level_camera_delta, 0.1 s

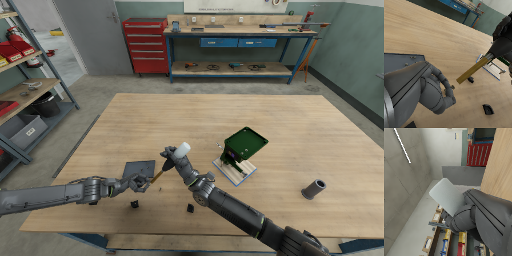R -87 422 320, -73 -68 -3, -14 10 98, 0, tips 15 45 98, 18 47 105, 4 35 100, -12 45 105, -24 55 92. L -171 589 272, 86 47 -20, -7 -27 -96, 0, tips 16 -34 90, 16 -45 91, 6 -38 54, -9 -36 48, -19 -35 44. Base. Camera 669, 0 69 72, 100 0 0

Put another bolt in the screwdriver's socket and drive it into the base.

R498501500500500499500t508528476i498470482m500500500r500498500l500499500 L500498500500500500500t500497498i501503498m500500499r500500500l501501500
